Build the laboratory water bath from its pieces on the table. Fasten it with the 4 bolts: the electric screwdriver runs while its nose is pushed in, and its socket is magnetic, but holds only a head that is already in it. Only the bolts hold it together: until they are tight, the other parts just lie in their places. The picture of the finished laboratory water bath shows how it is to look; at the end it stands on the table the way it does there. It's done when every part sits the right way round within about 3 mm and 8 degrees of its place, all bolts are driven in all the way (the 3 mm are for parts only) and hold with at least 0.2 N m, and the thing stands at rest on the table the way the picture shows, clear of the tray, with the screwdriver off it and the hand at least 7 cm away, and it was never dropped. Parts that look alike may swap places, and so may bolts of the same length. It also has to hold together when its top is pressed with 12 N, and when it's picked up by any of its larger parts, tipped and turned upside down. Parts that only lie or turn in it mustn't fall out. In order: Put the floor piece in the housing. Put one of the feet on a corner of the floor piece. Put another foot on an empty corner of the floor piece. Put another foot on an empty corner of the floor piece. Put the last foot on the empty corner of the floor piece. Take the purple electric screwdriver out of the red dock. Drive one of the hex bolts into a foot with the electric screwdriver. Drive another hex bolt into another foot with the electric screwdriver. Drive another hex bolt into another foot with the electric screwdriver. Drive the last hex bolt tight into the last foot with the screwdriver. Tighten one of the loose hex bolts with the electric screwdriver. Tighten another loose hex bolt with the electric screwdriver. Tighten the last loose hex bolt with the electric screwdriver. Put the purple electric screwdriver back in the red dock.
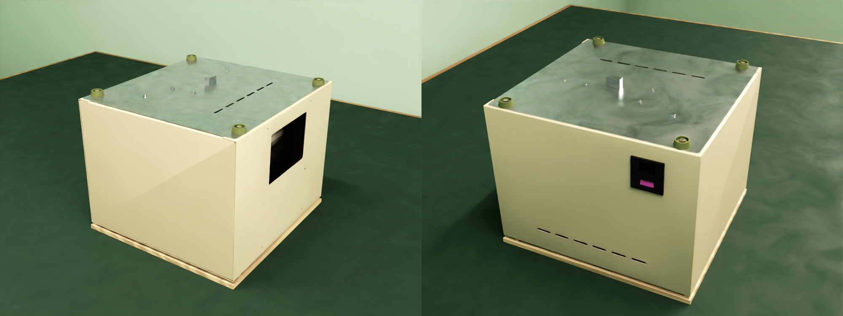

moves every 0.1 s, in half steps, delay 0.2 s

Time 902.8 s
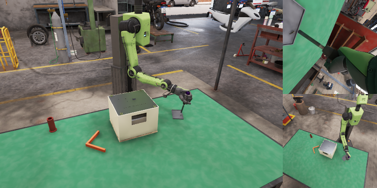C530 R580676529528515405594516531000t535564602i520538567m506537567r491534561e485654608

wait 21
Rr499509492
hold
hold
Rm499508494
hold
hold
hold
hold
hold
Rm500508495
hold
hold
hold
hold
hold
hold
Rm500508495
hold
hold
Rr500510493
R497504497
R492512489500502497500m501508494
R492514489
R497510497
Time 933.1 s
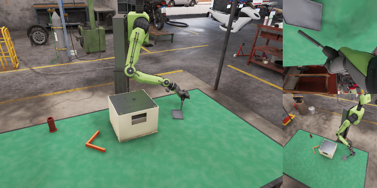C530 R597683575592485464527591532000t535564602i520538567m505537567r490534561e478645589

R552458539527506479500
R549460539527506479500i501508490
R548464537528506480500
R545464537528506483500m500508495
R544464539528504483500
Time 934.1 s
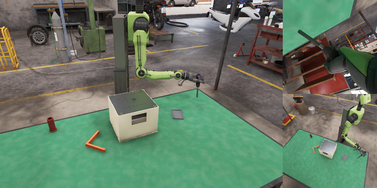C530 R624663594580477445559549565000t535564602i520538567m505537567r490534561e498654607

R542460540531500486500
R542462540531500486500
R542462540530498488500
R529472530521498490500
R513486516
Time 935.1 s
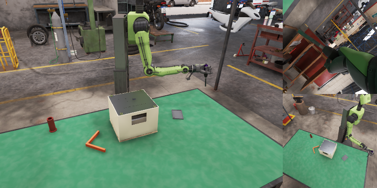C530 R639651607577485437564512576000t535564602i520538567m505537567r490534561e514655621

R493498484 B500500484
R486498463m501508494 B500500470
R478498446 B500500457
R475498440500500503500 B500500447
R475498446501500504500i501509491 B500500438
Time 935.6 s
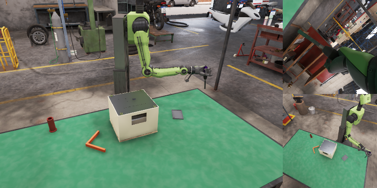C530 R631650588571485431570512570000t535564602i520538567m506537567r491534561e507654612

R479498456501500504500 B500500431
R483498466 B500500427
R486498474501502504500m499508494r499509493 B500500425
R490498484 B500500426
Ri501508490 B500500429
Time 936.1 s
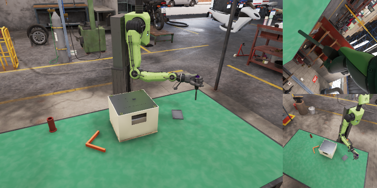C530 R597651541551488415586514549000t535564602i520538567m506537567r491534561e484652597

R506498506500500500500 B500500434
R514498514499500499500 B500500442
R522498523r499509492 B500500452
R532500530500500497500 B500500464
R542500534499500496500 B500500476
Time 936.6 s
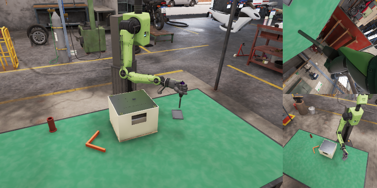C530 R565651519529487405595514528000t535564602i520538567m505537567r491534561e468653600

R549500536 B500500489
R552498536499500499500
R544498533m500508495
R527500521501500499500
R513498510r498510493
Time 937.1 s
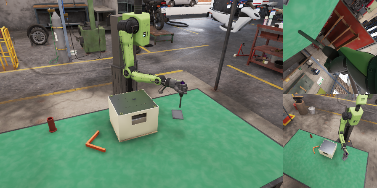C530 R571651525525485404596512524000t535564602i520538567m505537567r491534561e477655609

R504498504
hold
Rr499510493
hold
hold
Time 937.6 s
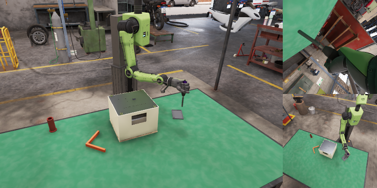C530 R573651526526485404596512524000t535564602i520538567m505537567r490534561e479655610

hold
hold
Rr500510493
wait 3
R499506499504500501500
R493526490514500503500
R486548483524502504500
R480566480528504506500
R479572481528504509500
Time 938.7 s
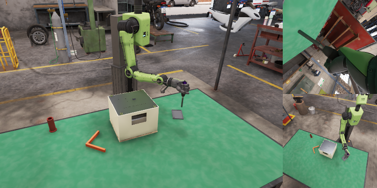C530 R572655525525492404596511524000t535564602i520538567m505537567r491534561e478655609

R480568489521504510500
R484556496514504509500
R487544501511502509500
R491528503507502507500
R494514503i500508490
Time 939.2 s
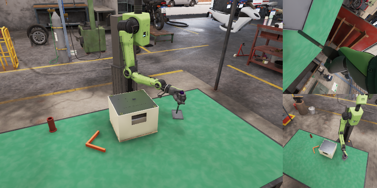C530 R566673521522512403596514523000t535564602i520538567m505537567r491534561e476654606

Rr499509492
hold
R501498501
hold
hold
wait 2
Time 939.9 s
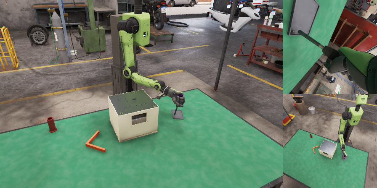C530 R565676521521515403596516523000t535564602i520538567m505537567r491534561e476654606

Ri501508490
hold
Rr499510493
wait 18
Rm500508494
hold
hold
hold
R499502496
R494508489
R494512489501502499500
R497512497
R500508500i501508490
R501508501
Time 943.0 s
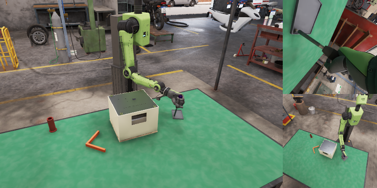C530 R565678519520515403596515522000t535564602i520538567m505537567r491534561e476654605

R501504501
R500502500
R500502503
R499502510m500508495
R498502513500498500500
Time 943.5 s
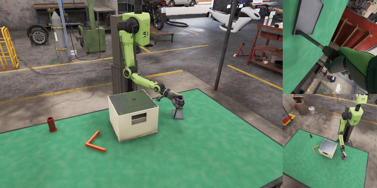C530 R565680519520515403596515522000t535564602i520538567m505537567r491534561e477654605

R500502511
R499502501
R496502490500500500500
R493502484500502500500
R492502486
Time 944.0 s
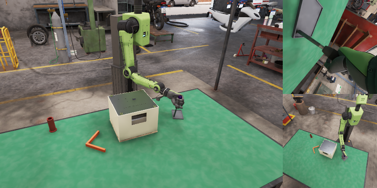C530 R564680521521515403596515523000t535564602i520538567m506537567r490534561e476654606

R492502494
R493500504
R496500507
R497500506
hold
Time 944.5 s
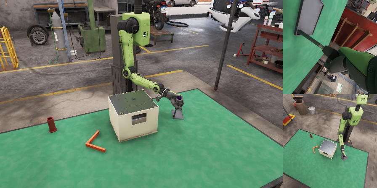C530 R563680519520516403596514522000t535564602i520538567m506537567r491534561e475654605

R499502501
hold
R500500506
R500496506
R500492506
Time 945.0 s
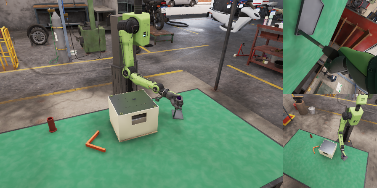C530 R563680519520516403597514522000t535564602i520538567m506537567r491534561e475654605

R501486507
R501484507
R504486504
hold
hold
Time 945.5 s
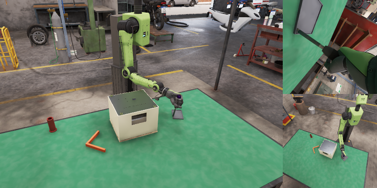C530 R562677519520515403596515522000t535564602i520538567m506537567r491534561e474654605

hold
hold
hold
hold
Rm499508494
hold
hold
hold
hold
Rm500508494
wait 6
Rm501508495
hold
hold
hold
hold
R500494503
R501476501m499508494
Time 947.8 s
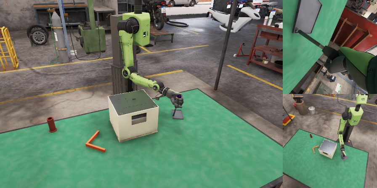C530 R563677519520515403596515522000t535564602i520538567m506537567r491534561e474654605

R503454500500500500500
R506436503497500500500
R508428506496500501500
R507434507496498504500
R506446509496498507500
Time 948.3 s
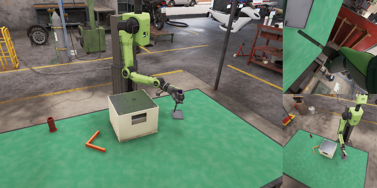C530 R564664520520513403596516522000t535564602i520538567m505537567r491534561e474654605

R503470506
R501488501
R500498500500500500500
Rm500508495
hold
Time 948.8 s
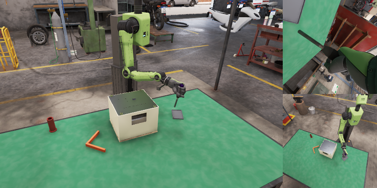C530 R565657520521511403595520522000t535564602i520538567m505537567r491534561e475654604

B500500502
R507500507 B500500510
R525500517500498500500 B500500523
R544498530500496500500 B500500536
R553498537500494500500 B500500548
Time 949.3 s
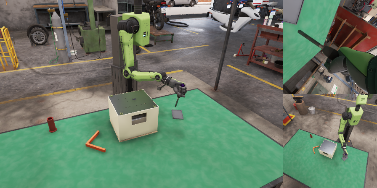C530 R568657523523511403595520525000t535564602i520538567m505537567r491534561e476654605

R552498541501494501500 B500500557
R546498541501494501500 B500500565
R538498538501494501500 B500500571
R528498534500496500500 B500500574
R518498527500496500500 B500500575
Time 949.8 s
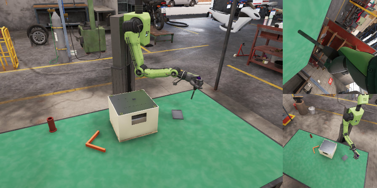C530 R608657556547510412585520548000t535564602i520538567m505537567r491534561e498654614

R508498517 B500500574
R500498503 B500500569
R493498490 B500500563
R487498479501502501500 B500500554
R483500466501504501500 B500500544
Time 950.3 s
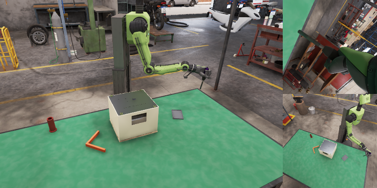C530 R638657602572510431566520572000t535564602i520538567m505537567r491534561e517653626

R481500455501504499500 B500500532
R478498446501506499500 B500500519
R476498439503506500500m501508494
R476498439501506501500
R481500455501504501500i500508490
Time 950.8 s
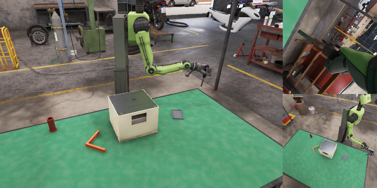C530 R639657606576510435562519576000t535564602i520538567m506537567r491534561e517654619

R489498474
R496498490
R500498497500500500500m500508495
hold
Rm499508495
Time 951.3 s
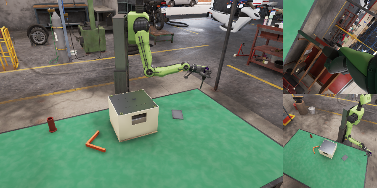C530 R636657599574511434564519574000t535564602i520538567m506537567r491534561e514654613

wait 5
Ri501508490
hold
hold
R496502499499500501500
R480514486486498506500
R465526473476496510500
